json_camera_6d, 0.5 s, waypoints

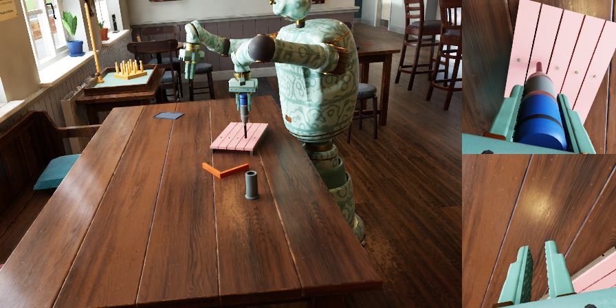R -196 -367 1951, -14 94 33, 77 -11 63, 16. L 57 -196 1743, 6 92 40, -96 -6 29, 35. Base. Camera 683, -6 -92 -39
{"right": {"position": [-0.196, -0.367, 1.951], "rotation": [-0.622, -0.338, 0.707, 0.771, -0.107, 0.627], "gripper": 0.016}, "left": {"position": [0.057, -0.196, 1.743], "rotation": [-0.289, 0.396, -0.872, -0.955, -0.063, 0.289], "gripper": 0.035}, "base": [0.000, 0.000, 0.000]}

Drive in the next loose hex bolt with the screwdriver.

{"right": {"position": [-0.196, -0.367, 1.951], "rotation": [-0.622, -0.338, 0.707, 0.771, -0.108, 0.627], "gripper": 0.016}, "left": {"position": [0.057, -0.193, 1.745], "rotation": [-0.289, 0.398, -0.870, -0.955, -0.058, 0.291], "gripper": 0.025}, "base": [0.000, 0.000, 0.000]}
